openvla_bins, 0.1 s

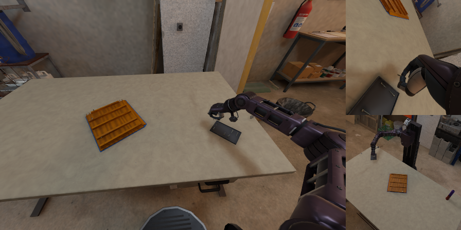R 227 19 645, 12 63 77, -79 -42 46, 0, tips 15 34 89, 16 45 91, 5 37 56, -9 35 50, -18 34 45. Base. Head -5 45. Camera 547, 0 -70 -71

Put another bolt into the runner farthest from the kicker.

127 127 128 139 134 123 0 128 128 128 128 128 128 128 128 128 128 128 128 128 128 128 128 128 128 128 128
